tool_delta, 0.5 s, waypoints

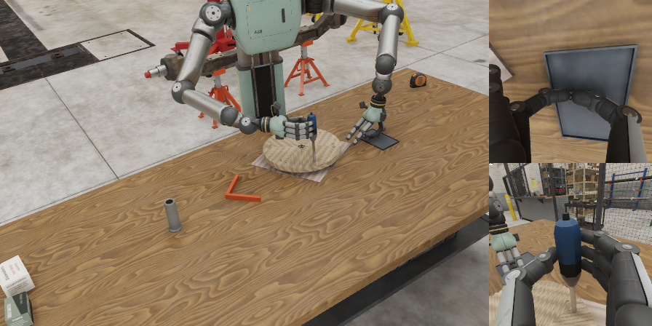R 147 846 1543, 97 0 -25, -25 -2 -97, 24, tips 0 -23 145, 23 19 147, 0 19 146, -23 19 146. L 408 1035 1730, -18 98 -6, 90 19 39, 1, tips 0 11 129, 23 -92 138, 0 -8 131, -23 -92 138. Base. Camera 1801, -6 53 84, 99 11 0

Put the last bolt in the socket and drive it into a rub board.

R491499500500498501486t500531485i500483494m500481492r500481492 L500507500500500500502t500501500i500500500m500499500r500500500 B500500500
